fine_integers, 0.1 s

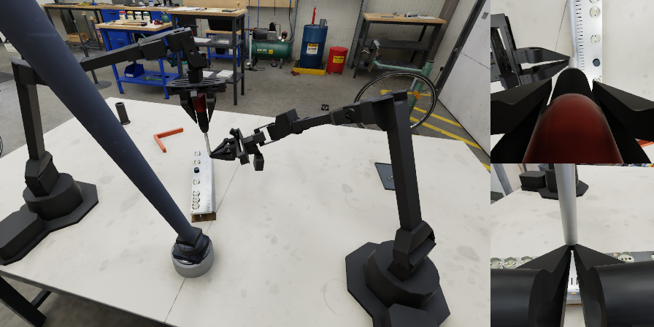R 276 43 122, -36 86 -37, 92 39 1, 2. L 268 62 252, 2 -7 -100, -23 97 -8, 34. Camera -310 -211 571, 77 20 -60, 26 -97 1
27622,4296,12189,-11211,-16889,-7704,170,26756,6237,25245,-3664,31063,-1179,3447

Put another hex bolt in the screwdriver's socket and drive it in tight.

27629,4286,12192,-11217,-16889,-7706,0,26750,6247,25237,-5794,30789,-1200,2354
